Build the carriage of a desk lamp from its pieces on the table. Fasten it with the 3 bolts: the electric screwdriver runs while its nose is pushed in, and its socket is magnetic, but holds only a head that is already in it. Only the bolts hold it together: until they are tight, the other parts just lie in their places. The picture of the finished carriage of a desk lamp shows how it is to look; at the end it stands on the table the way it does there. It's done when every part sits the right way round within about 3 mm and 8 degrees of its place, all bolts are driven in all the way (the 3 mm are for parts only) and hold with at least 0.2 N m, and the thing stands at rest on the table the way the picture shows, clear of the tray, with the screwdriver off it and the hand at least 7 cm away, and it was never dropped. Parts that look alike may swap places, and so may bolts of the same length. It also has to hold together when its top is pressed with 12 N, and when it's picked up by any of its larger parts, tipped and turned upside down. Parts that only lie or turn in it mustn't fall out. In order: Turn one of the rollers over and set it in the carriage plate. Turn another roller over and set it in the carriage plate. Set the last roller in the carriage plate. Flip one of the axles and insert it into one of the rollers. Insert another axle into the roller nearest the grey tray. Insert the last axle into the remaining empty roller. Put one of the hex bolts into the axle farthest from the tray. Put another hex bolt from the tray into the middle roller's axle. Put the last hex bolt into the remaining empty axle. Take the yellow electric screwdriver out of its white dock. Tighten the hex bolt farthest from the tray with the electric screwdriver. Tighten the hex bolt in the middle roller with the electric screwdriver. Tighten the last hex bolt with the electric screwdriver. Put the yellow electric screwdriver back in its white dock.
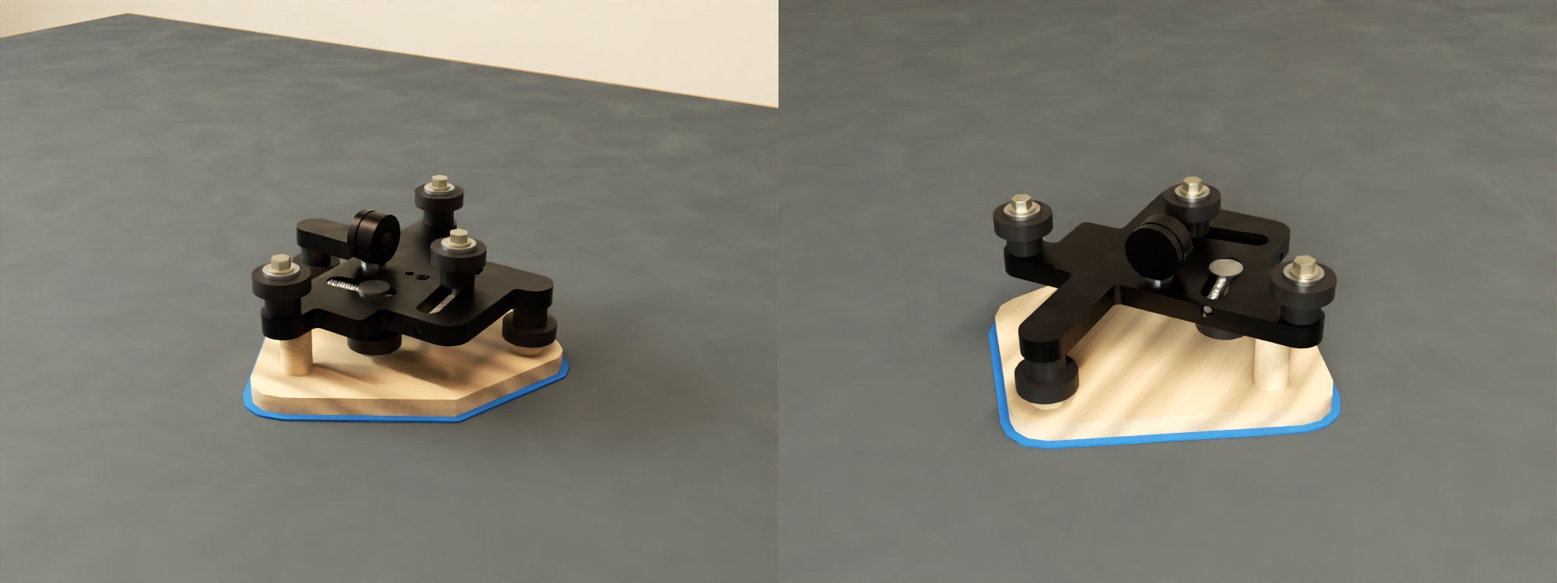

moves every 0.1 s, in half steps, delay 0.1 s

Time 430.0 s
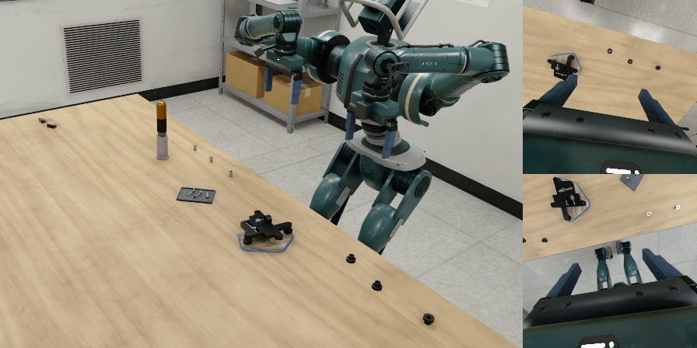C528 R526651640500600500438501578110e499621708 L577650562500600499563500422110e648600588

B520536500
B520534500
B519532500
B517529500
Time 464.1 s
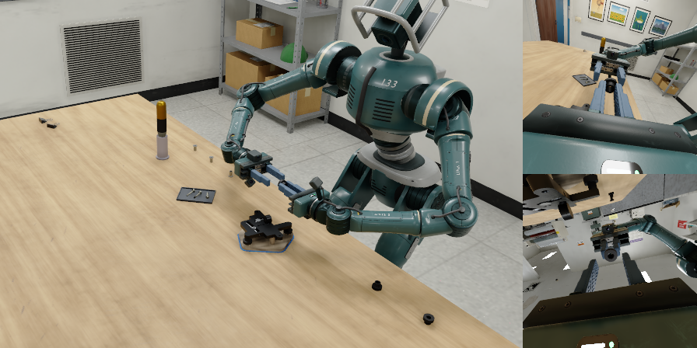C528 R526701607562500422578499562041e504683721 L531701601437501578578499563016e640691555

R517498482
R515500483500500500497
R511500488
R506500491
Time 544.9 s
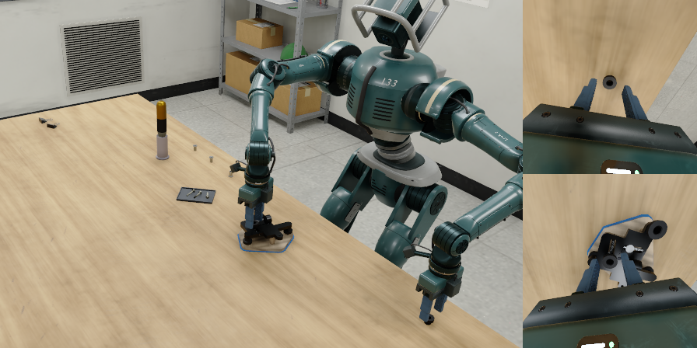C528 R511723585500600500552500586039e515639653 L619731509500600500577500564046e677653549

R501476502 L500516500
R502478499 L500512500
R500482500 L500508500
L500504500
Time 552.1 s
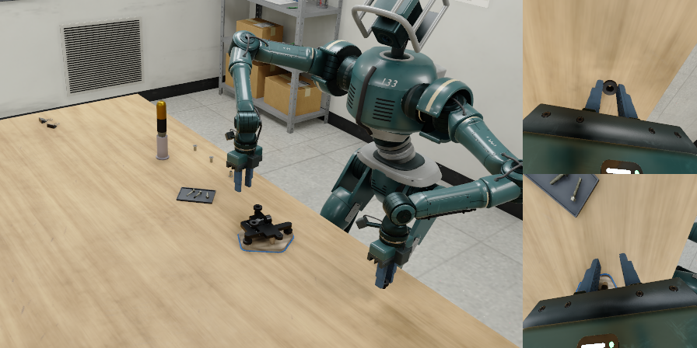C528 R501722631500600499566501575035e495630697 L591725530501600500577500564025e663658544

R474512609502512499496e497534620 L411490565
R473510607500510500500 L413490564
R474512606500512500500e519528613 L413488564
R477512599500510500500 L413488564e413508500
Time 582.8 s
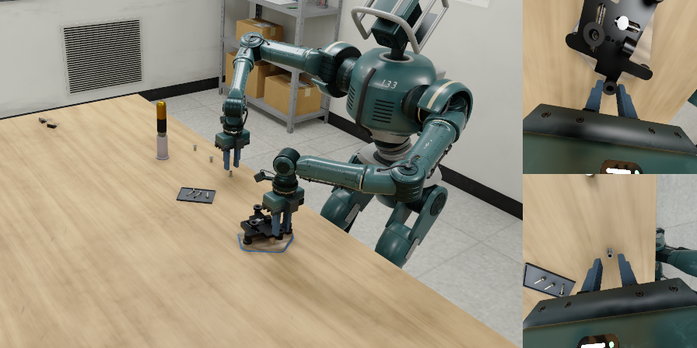C528 R491730677500600500578501562029e502644744 L530724576500600500577500564026e602667555

hold
R500502500
R498506501 L500496500
R499510503 L500492500
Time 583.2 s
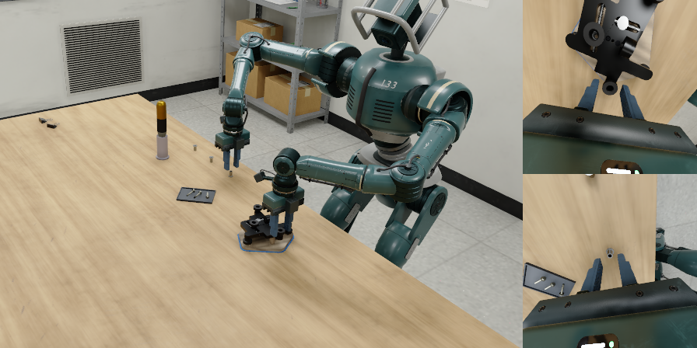C528 R491730677500600500578501562029e502644744 L530724576500600500577500564039e602667555

R498516504e501514502 L500484500
R498520504 L500480500
R499520503 L500476500
R500514500 L500474500
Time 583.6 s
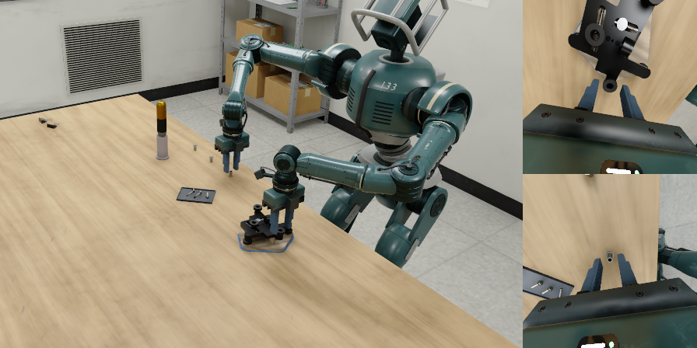C528 R490734678500600500578500562029e502646744 L530721576500600500577500564039e602667554

R500512500 L500478500
R500508500 L500486500
L500494500
hold
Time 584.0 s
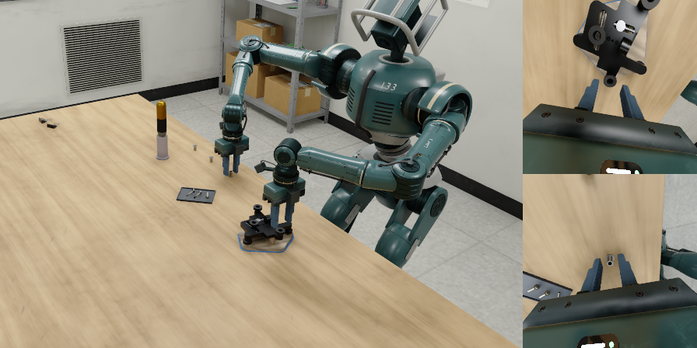C528 R490736678500600500578500562029e502646743 L530717576500600500577500564039e602665554

R500500500500500500478
hold
hold
hold
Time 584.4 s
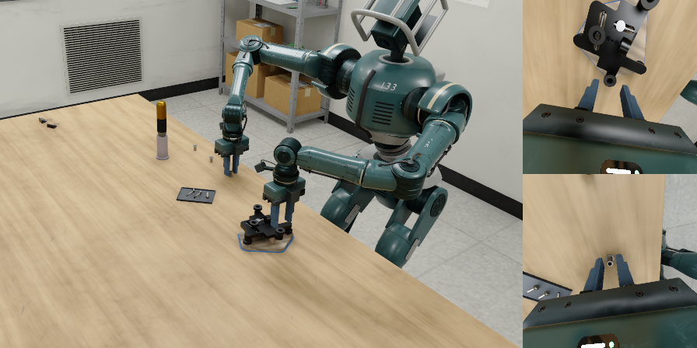C528 R490736678500600500578501562018e502646743 L530716576500600500577500564039e602665554

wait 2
R500500500500500500497
R500500500500500500497
R500500500500500500497
R500500500500500500497
R500500500500500500497
R500500500500500500497
R500500500500500500497
R500500500500500500497
R500500500500500500497
R500500500500500500497
R500500500500500500497
R500500500500500500497
R500500500500500500497
R500500500500500500497
R500500500500500500497
R500500500500500500497
R500500500500500500497
R500500500500500500497
R500500500500500500497
R500500500500500500497
R500500500500500500497
R500500500500500500497
R500500500500500500497
R500500500500500500497
R500500500500500500497
R500500500500500500497
R500500500500500500497
R500500500500500500497
R500500500500500500497
R500500500500500500497
R500500500500500500497
R500500500500500500497
R500500500500500500497
R500500500500500500497
R500500500500500500497
R500500500500500500497
R500500500500500500497
R500500500500500500497
R500500500500500500497
R500500500500500500497
R500500500500500500497
R500500500500500500497
R500500500500500500497
R500500500500500500497
R500500500500500500497
R500500500500500500497
R500500500500500500497
R500500500500500500497
R500500500500500500497
R500500500500500500497
R500500500500500500497
R500500500500500500497
R500500500500500500497
R500500500500500500497
R500498500499500498497
R500494500496500498497 L501498502504500502500
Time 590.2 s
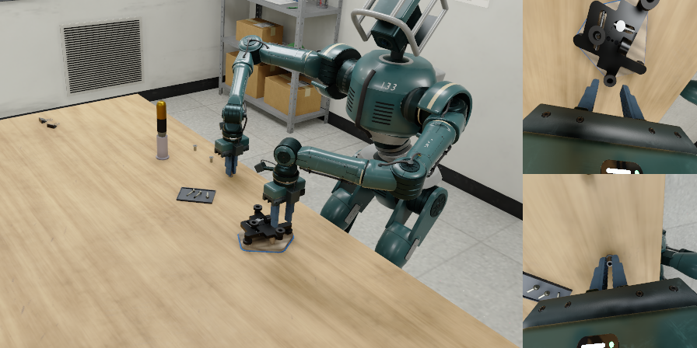C528 R490736678500600500578500562010e502646743 L530717576500600500577500564039e602665554

R501486497491500494500 L502496503509500506500
R504478495485500488500e516510530 L504492507515500512500
R505470490480500484500 L505490508520500516504
R512466478476500480500 L506488510524500520500
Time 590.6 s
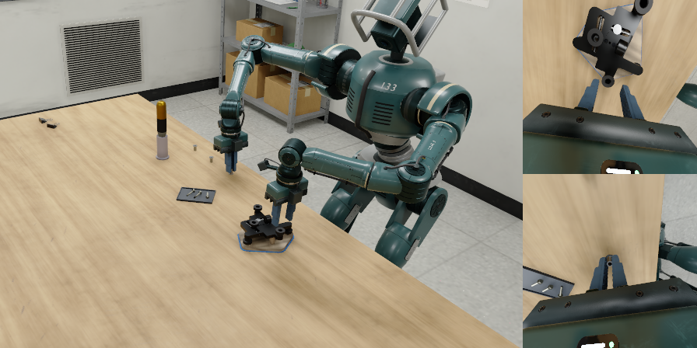C528 R491733677506599492578500562010e504647747 L530716577494600508577500564040e605666552

R519462459471500476500 L507486512528500522497
R530468446470500474500 L507488512529500524500
R534472434470500474497 L507488512529500524500
R539472426470500474497 L507488512530500526500
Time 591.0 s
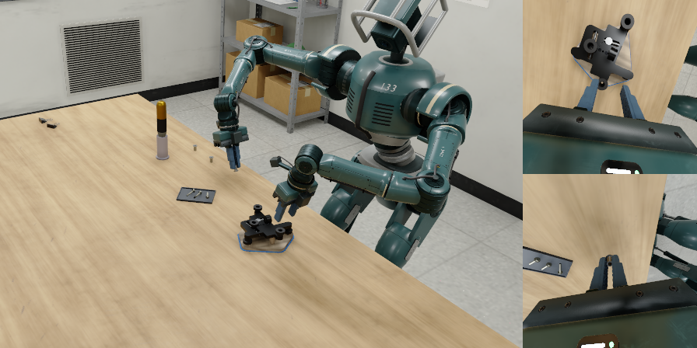C528 R496726668522593472578500562010e506648750 L532713579478594527577500564040e615670548

R540472425470500474497 L507486512530500526500
R540472425469500477497 L507486512529500524500
R540474425469500477497 L508486514531500523505
R540474428470500474497 L508488514531500523500
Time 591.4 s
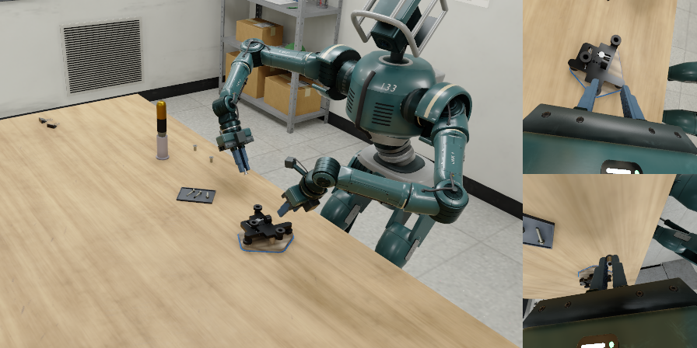C528 R504720652538580452578500562010e503650746 L534710582462580546577500563041e627676547

R540472425470500474497e485514469 L507488512529500524497
R540472425468500475500 L507486512529500524500
R540472425468502475497 L509486511529500524500
R540474428470502474497 L507488512529500524500
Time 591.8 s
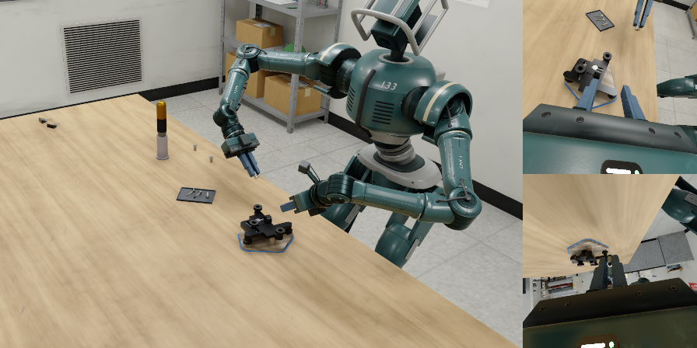C528 R512714636550559437578500562010e500653740 L535707584450561562577499563042e636681548

R539470426471500476497 L507486512530500526500
R540470425471500476500 L508486514532500525500
R540472425468500475500 L508488514531500523500
R542474427468500475497e498556452 L507486515529500524505
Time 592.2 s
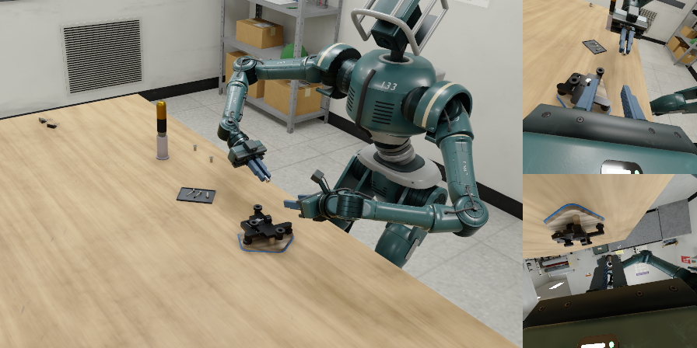C528 R521708620559534427578499562010e498662732 L537705587441536573578499563042e643688552

R538474429471500476497 L506488513529500524500
R535476436475502478497 L502488515527500524500
R530478446477502482500 L500488519524500520497
R521484461483500487500 L495490522518500514500
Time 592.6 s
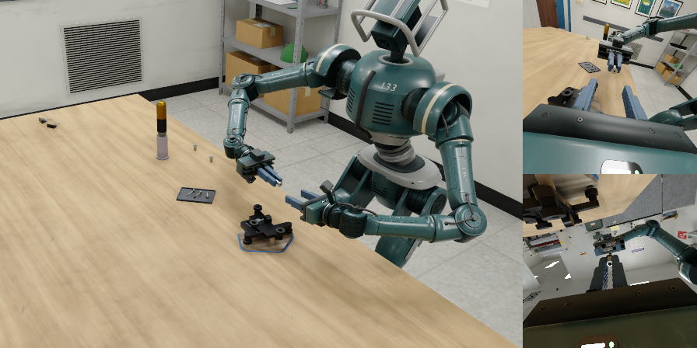C528 R528703606562509422578499562010e498674721 L538702590437511577578500563047e647697558

R513490475490500492500 L489494521514500510500
R507496489495500496500 L487498517
L490500514
R500500500 L494500509
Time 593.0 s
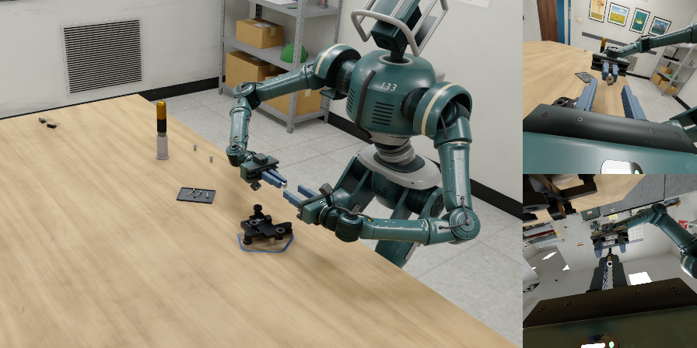C528 R531701601562500422578499562010e500680716 L536701594437500578578499563044e645702562

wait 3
R500500500500500500497
R500498500500500500497
R500500500500500500497
R500500500500500500497
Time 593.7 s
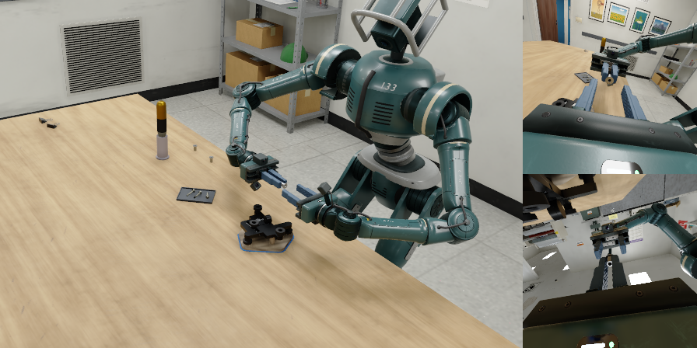C528 R531701601562500422578499562010e500680716 L536701595437501578578499563044e644703562

R500500500500500500497
R500500500500500500497
R500500500500500500497
R500500500500500500497
R500500500500500500497
R500500500500500500497
R500500500500500500497
R500500500500500500497
R500500500500500500497
R500500500500500500497
R500500500500500500497
R500500500500500500497
R500500500500500500497
R500500500500500500497
R500500500500500500497
R500500500500500500497
R500500500500500500497
R500500500500500500497
R500500500500500500497
R500500500500500500497
R500500500500500500497
R500500500500500500497
R500500500500500500497
R500500500500500500497
R500500500500500500497
R500500500500500500497
R500500500500500500497
R500500500500500500497
R500500500500500500497
R500500500500500500497
R500500500500500500497
R500500500500500500497
R500500500500500500497
R500500500500500500497
R500500500500500500497
R500500500500500500497
R500500500500500500497
R500500500500500500497
R500500500500500500497
R500498500500500500497
R500498500500500500497
R500500500
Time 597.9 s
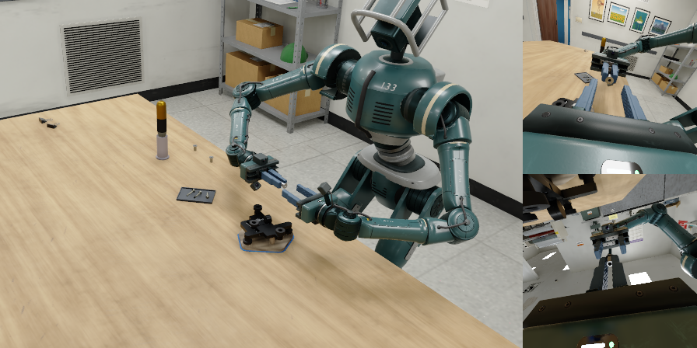C528 R531701601562500422578499562010e500680716 L536701595437501578578499563044e644703562

R500500500500500500497
R500500500500500500497
R500500500500500500497
hold
R500500500500500500497
R500500500500500500497
R500500500499500498497
R500500500499500498497
R500500500500500500497
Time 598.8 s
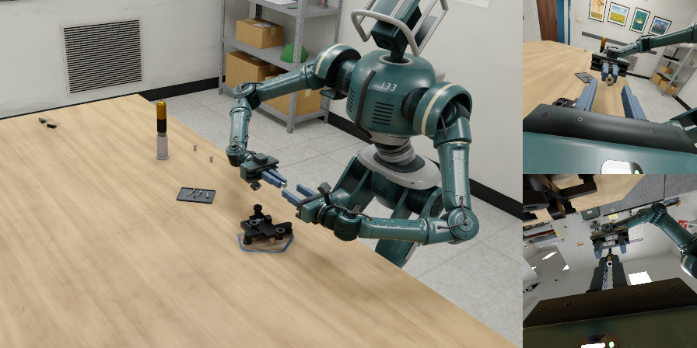C528 R531701601562500422578499562010e500680716 L536701595437501578578499563044e644703562

L500500500500500500503
L499500503
L494498506500500500490
L489498512
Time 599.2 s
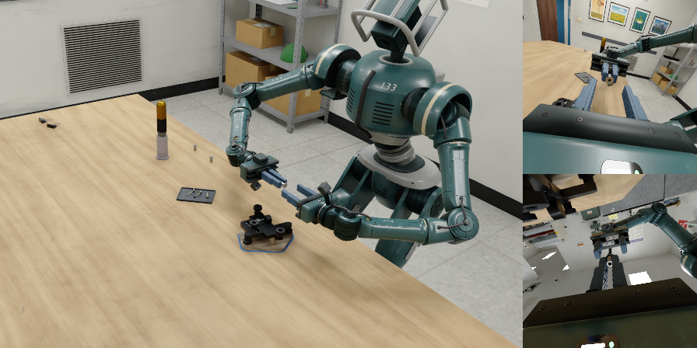C528 R531701601562500422578499562010e500680716 L536701595437501578578499563047e644703562

L485496514500500500483
R500500500500500500497 L486498516
R500500500500500500497 L488498515
R500500500500500500497 L490500511
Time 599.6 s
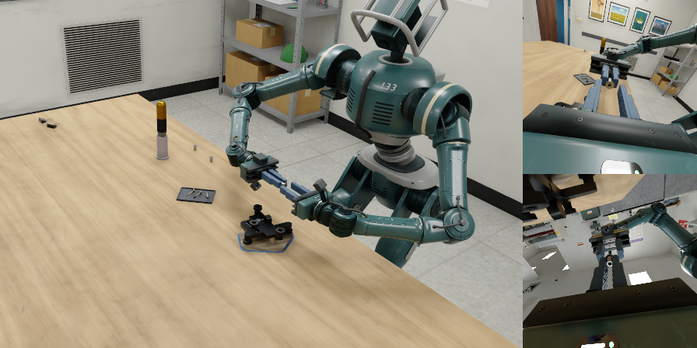C528 R531701601562500422578499562010e500680716 L533701598437501578578499563030e642703563

R500500500500500500497 L493500507
R500500500500500500497
R500500500500500500497 L498500501500500500503
R500500500500500500497 L500500500500500500470
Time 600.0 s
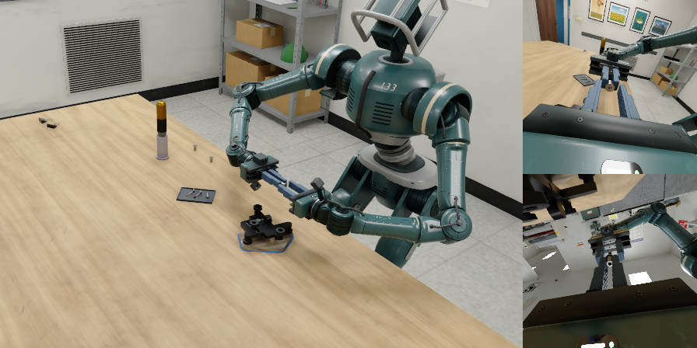C528 R531701601562500422578499562010e500680716 L532700599437501578578499563031e641704563

R500500500500500500497
R500500500500500500497
R500500500500500500497
hold
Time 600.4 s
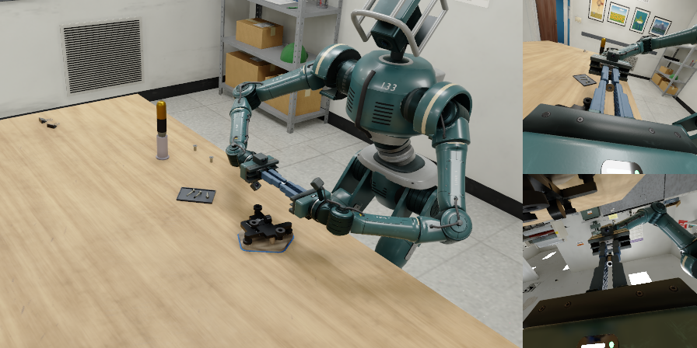C528 R531701601562500422578499562010e500680716 L532700599437501578578499563015e641704563

R500500500500500500497
R500500500500500500497
R500500500500500500497
R500500500500500500497
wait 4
R500500500500500500497
R500500500500500500497
R500500500500500500497
R500500500500500500497
R500500500500500500497
R500500500500500500497
R500500500500500500497
R500500500500500500497
R500500500500500500497
R500500500500500500497
R500500500500500500497
R500500500500500500497
R500500500500500500497
R500500500500500500497
R500500500500500500497
R500500500500500500497
R500500500500500500497
R500500500500500500497
R500500500500500500497
R500500500500500500497
R500500500500500500497
R500500500500500500497
R500500500500500500497
R500500500500500500497
R500500500500500500497
R500500500500500500497
R500500500500500500497
R500500500500500500497
R500500500500500500497
R500500500500500500497
R500500500500500500497
R500500500500500500497
R500500500500500500497
hold
R500500500500500500497
R500500500500500500497
hold
R500500500500500500497
R500500500500500500497
R500500500500500500497
R500500500500500500497
R500500500500500500497
R500500500500500500497
R500500500500500500497
R500500500500500500524
hold
hold
hold
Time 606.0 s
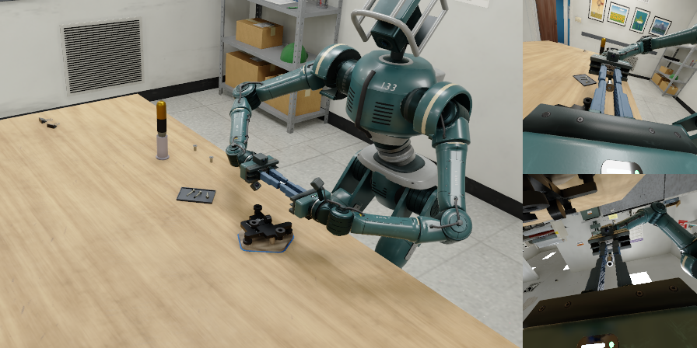C528 R531701601562500422578499562024e500680716 L532700599437501578578499563015e641704563

hold
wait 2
R496500505504500502500 L502500499
R491500513509500506500 L502500496
R483502525515500512500 L505500492496500498500
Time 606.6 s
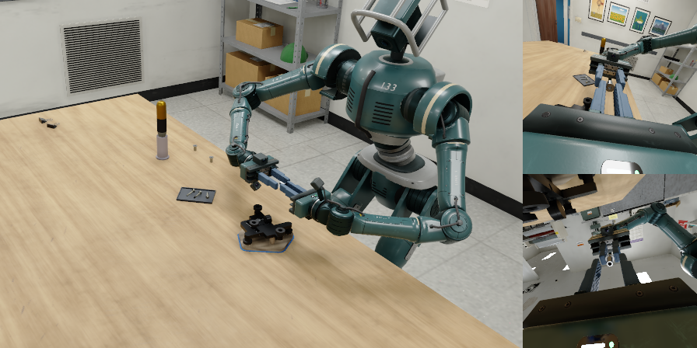C528 R530701602562501422578499562034e500679717 L532701599437501578578499563015e641704563

R473506540520500516500 L506502487492500495500
R464510556524500520500 L507504484486500490500
R458514569528500522500e492426547 L504506483482500486500
R453518579529500524500 L500508481476500480500
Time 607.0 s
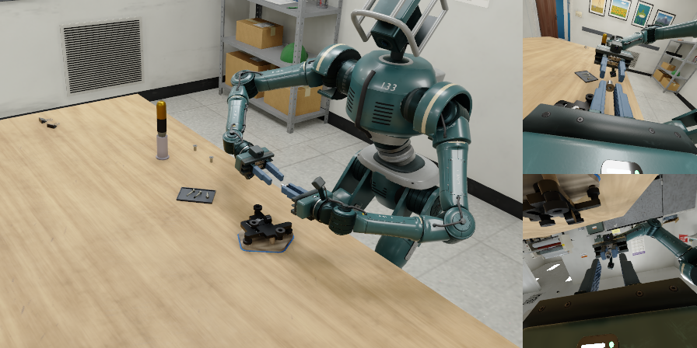C528 R525702610561518423578499562034e498670723 L533701597437507578578499563015e642701561

R449520584529500524503 L499510479471500476500
R448524587530498526500 L497512480470500474500
R447524589530498526497 L497510480470500474500
R446524588531500523500 L498510482470500474500
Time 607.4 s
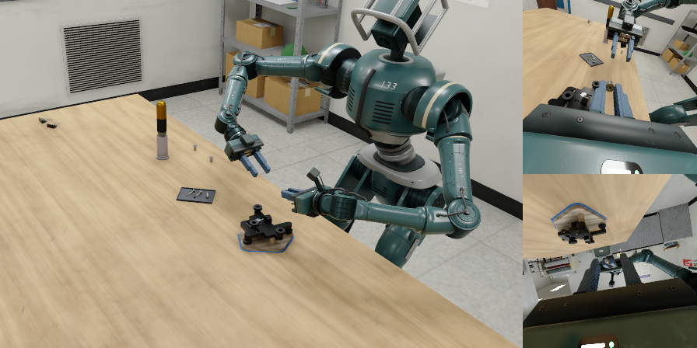C528 R515706627556545430579500562037e499656735 L532703593440532574578499563015e640691553

R446524588531500523500 L498510482468500475500
R446524588530498526500 L497510480468500475500
R448524587529498524500 L497510480470500474500
R448524587529500524500e517480532 L497510480470500474500
